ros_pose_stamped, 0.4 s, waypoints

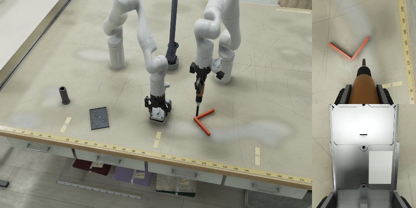R 464 17 64, 5 3 -100, 13 99 4, 74. L 482 220 300, 0 0 -100, 98 -19 0, 36. Camera 1592 259 1328, -68 -15 -72, -21 98 -1
right_pose: {position: {x: 0.4645, y: 0.0169, z: 0.0640}, orientation: {x: 0.065, y: 0.997, z: 0.017, w: 0.024}}
right_gripper: {position: 0.0739}
left_pose: {position: {x: 0.4816, y: 0.2198, z: 0.3004}, orientation: {x: 0.771, y: 0.636, z: 0.002, w: 0.000}}
left_gripper: {position: 0.0360}

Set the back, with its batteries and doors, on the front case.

right_pose: {position: {x: 0.4613, y: 0.0156, z: 0.0591}, orientation: {x: 0.065, y: 0.998, z: 0.016, w: 0.022}}
right_gripper: {position: 0.0604}
left_pose: {position: {x: 0.4809, y: 0.2191, z: 0.3018}, orientation: {x: 0.771, y: 0.636, z: 0.002, w: 0.000}}
left_gripper: {position: 0.0005}
